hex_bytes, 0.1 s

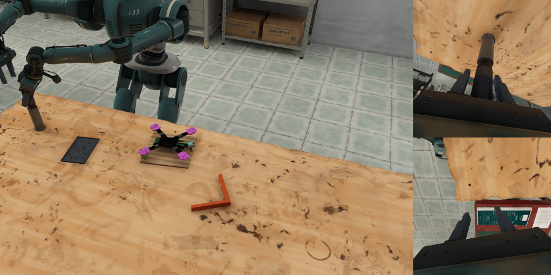R -888 774 1365, 0 100 0, -16 0 -99, 55. L -717 759 1165, -45 89 1, 1 1 -100, 52. Base. Camera 905, 0 63 77, 100 0 0

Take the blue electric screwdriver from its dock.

80080080080080080080B8008008007F6801806D8D800800800
